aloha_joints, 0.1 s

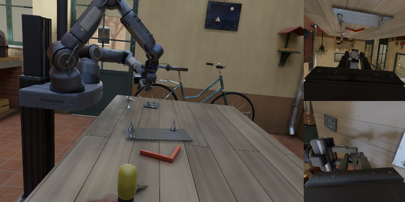R joints -38 45 -34 100 46 56 -36, 439 4 204, -13 53 -84, 24 -80 -55, 32. L joints 57 75 66 120 -48 13 -54, 436 10 199, 26 -91 -32, 96 28 0, 32. Torso joints 549. Base. Camera 498 -1214 415, -2 97 -23, 99 4 9
[0.992, 1.310, 1.147, 2.102, -0.829, 0.222, -0.938, 0.29, -0.657, 0.789, -0.588, 1.744, 0.808, 0.979, -0.622, 0.29, 0.549, 0.000, 0.000, 0.000]

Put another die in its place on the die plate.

[0.992, 1.309, 1.147, 2.102, -0.829, 0.223, -0.939, 0.43, -0.658, 0.787, -0.589, 1.743, 0.806, 0.981, -0.621, 0.20, 0.549, 0.000, 0.000, 0.000]
